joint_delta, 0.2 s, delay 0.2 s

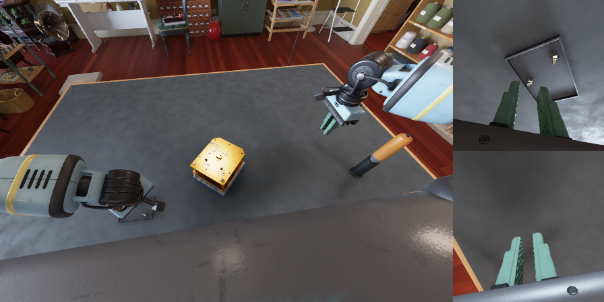R joints 101 66 -84 96 -95 87 -58, 491 -415 173, 0 0 -100, 100 -3 0, 14. L joints 110 44 -125 127 -128 78 -37, 380 252 53, 22 25 -94, -76 65 0, 24. Torso joints 448. Camera 161 -11 591, 57 -9 -82, -15 -99 0

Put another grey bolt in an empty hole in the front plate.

L494499497494492495498503
